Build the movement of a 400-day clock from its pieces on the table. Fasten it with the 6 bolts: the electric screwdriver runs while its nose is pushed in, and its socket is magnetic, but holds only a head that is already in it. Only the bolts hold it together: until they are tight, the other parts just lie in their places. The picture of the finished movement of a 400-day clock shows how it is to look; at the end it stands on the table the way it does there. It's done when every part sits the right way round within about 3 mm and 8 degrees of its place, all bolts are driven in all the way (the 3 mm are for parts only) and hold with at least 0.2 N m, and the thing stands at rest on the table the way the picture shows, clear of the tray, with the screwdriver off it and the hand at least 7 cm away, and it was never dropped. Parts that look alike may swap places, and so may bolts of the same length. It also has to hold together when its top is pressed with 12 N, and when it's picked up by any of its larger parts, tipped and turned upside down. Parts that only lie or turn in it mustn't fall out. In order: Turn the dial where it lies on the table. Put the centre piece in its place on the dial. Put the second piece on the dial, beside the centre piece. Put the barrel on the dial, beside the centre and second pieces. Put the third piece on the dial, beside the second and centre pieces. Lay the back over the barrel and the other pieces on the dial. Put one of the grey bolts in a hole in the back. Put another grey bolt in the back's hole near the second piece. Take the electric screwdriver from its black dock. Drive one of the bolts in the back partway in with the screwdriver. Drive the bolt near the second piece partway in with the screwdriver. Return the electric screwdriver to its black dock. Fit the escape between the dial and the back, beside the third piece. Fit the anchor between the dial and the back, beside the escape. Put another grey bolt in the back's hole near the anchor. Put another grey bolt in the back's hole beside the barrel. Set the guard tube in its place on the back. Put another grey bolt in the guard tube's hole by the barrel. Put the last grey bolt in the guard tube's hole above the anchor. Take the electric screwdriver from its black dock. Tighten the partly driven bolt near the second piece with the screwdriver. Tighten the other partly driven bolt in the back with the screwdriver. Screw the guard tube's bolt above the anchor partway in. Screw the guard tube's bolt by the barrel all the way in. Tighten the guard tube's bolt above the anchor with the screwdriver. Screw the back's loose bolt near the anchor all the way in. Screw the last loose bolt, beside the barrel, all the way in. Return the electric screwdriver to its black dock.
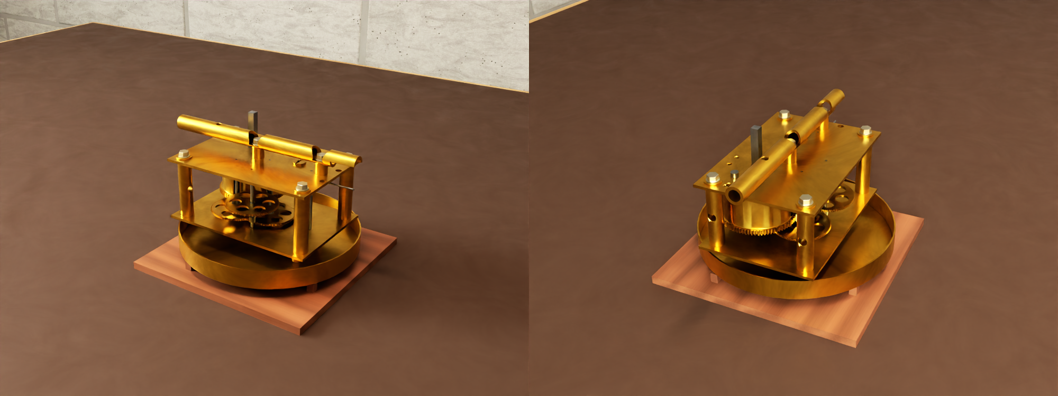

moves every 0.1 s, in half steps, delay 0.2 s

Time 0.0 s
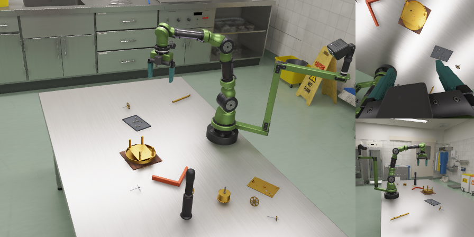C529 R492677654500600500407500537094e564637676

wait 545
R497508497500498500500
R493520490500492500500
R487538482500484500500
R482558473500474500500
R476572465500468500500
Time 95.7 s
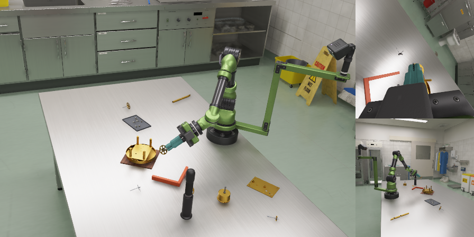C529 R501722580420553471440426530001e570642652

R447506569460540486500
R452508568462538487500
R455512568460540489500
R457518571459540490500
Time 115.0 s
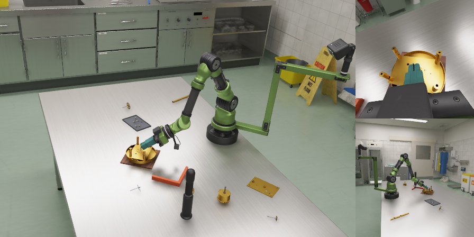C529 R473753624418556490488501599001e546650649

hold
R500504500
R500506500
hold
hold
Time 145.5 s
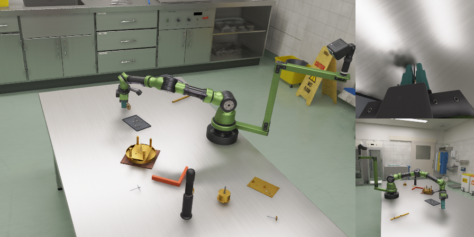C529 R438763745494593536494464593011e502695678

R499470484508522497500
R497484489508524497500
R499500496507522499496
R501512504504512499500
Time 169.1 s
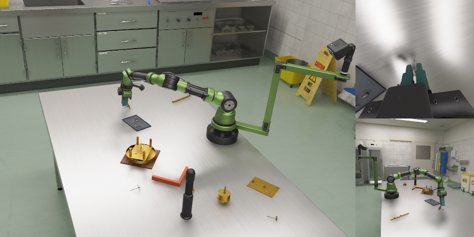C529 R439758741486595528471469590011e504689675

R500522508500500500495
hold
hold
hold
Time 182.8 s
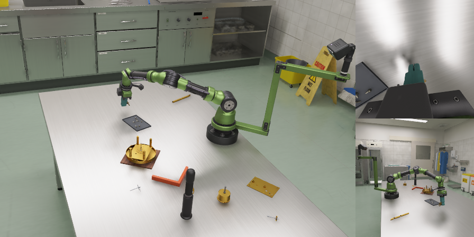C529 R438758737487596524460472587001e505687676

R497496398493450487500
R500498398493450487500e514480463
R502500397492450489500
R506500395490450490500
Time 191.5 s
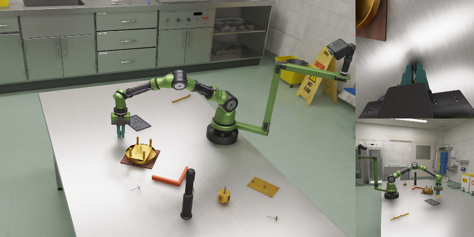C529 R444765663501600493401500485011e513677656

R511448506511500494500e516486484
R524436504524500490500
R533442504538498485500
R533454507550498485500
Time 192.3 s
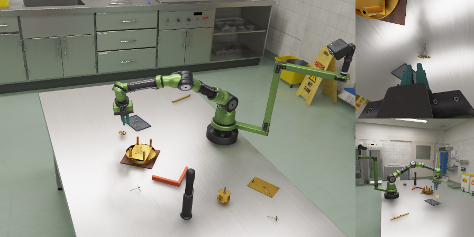C529 R451745665511595530402516487011e520675645

R483520486554490523500
R476534479548490528500e524576434
R475548474538488527500
R477554477530488524500
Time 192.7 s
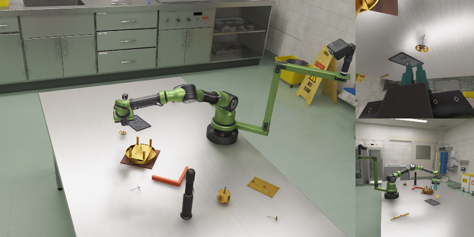C529 R449746664500574567401511488011e525685631

R486550489516494516500
R496540499
R499522501
R500508500
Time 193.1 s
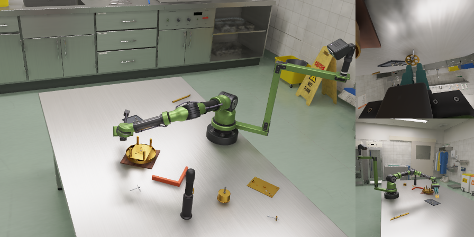C529 R445757660483556581402497482011e528700622

hold
hold
hold
hold
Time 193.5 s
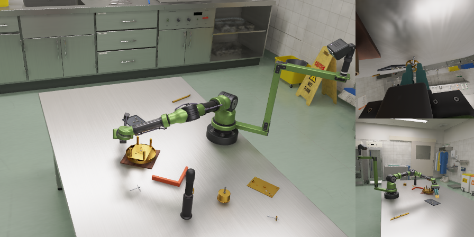C529 R445760660483556581402496482011e527702622

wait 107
R500500500500502500500
R499500499501508501500
R499498499501514504500
R497498497500524506500
R499500496500530506500
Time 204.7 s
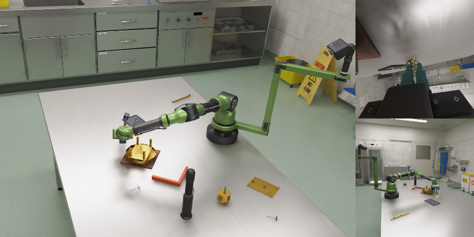C529 R445760660485556582401496485011e526703623

R499500499500526506500
R499500499501516504500
hold
R500502500500502500500
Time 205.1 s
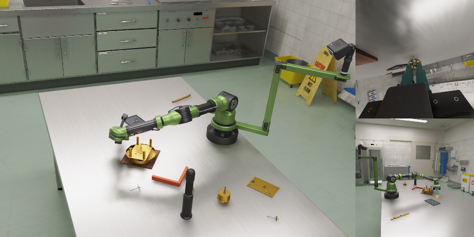C529 R444759659498555583400492503011e519710630

hold
hold
hold
hold
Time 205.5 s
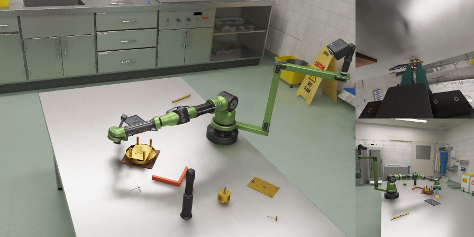C529 R444760659501555584401491506011e517712632

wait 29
R500504506
R500510517
R500514523
R501516524
R501514521
R501512516
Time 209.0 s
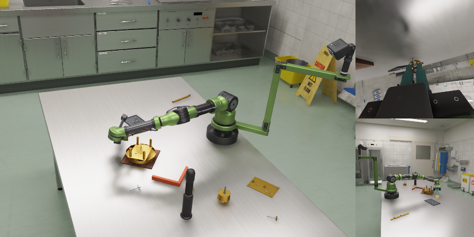C529 R444761662501555583401491506011e517711631

R500506508
R499502504
hold
hold
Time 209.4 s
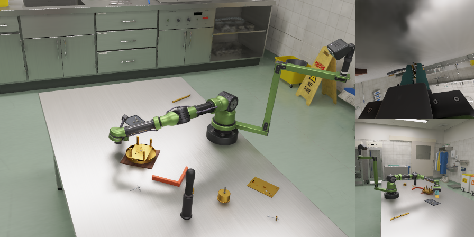C529 R444764665501555584401491506011e518711631

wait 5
R500500500500500500489
hold
hold
hold
hold
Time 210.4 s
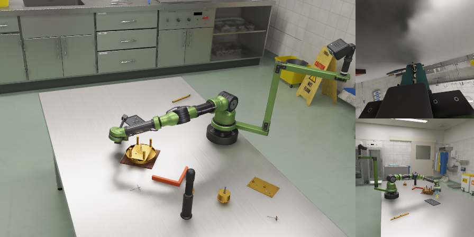C529 R444764666501555584401491506009e517711631

hold
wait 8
R501494499
R501488499
R500478497
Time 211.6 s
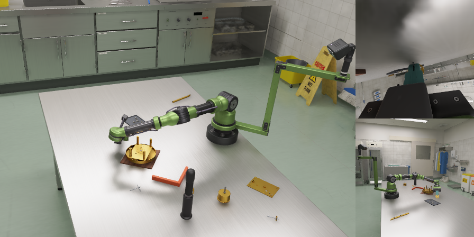C529 R444764666501555584401491506001e517711631

R499472499
R499474499
R497480500
hold
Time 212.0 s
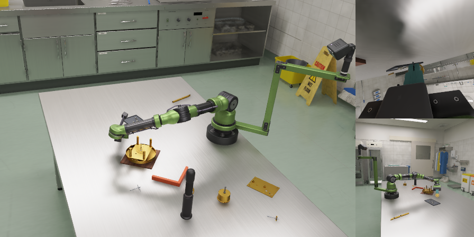C529 R444760665500555583401491506001e518708631

hold
R500500500
hold
hold
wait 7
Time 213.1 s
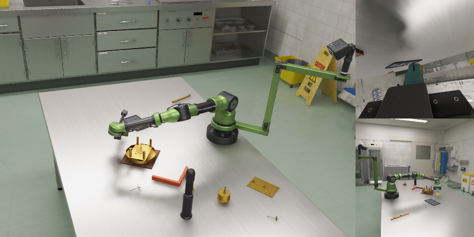C529 R444757665501555584401491506001e518707631

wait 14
Re499492504
Re494482511
Re490476516
Re490476518
Re489478520
Re487480521
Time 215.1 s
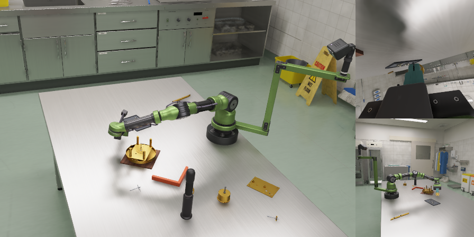C529 R444757665500555584401491506001e517704633

Re489482523
Re487484524
Re487486524
Re487490524
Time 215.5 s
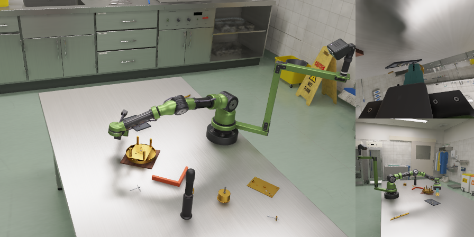C529 R444757665501555584401491506001e514700637

Re487492524
Re487492527
Re487494524
hold
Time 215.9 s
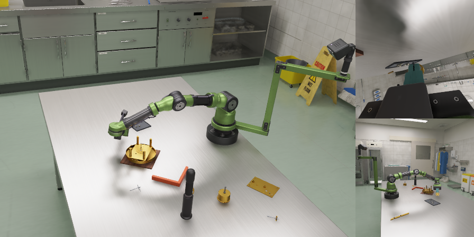C529 R444757665501555584401491507001e511697643

hold
hold
hold
hold
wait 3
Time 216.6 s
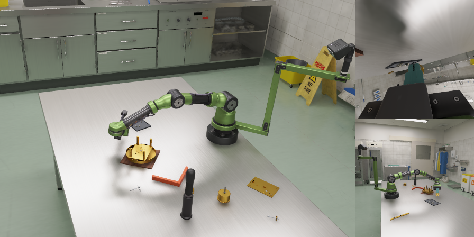C529 R444757665501555583401491507001e510697646

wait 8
R506498500499500499500
R518492499493498493500
R538486496484496487500
R564480487475494477500
R582478478466492472500
R589478468458490469500
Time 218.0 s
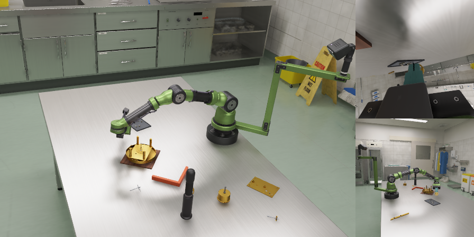C529 R448756665502560580400497505001e511689647

R591478461453490467500e534416559
R586480456449488469500
R584482451448490473500
R586486445446490474500e545442534
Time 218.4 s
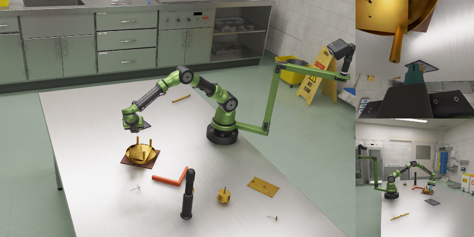C529 R467751659513579560402519495001e519668658

R586488439445492479500e554446517
R579488432443494483500e554452511
R574488427442496487500e551460509
R570488420441500491500e548466511
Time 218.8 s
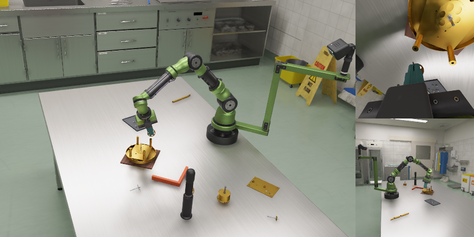C529 R486748647525593527408531477001e529655666

R561492414439504496500e542472511
R553496411441508500500e535478510
R544504408443514505500
R534512410448522513500e520488506
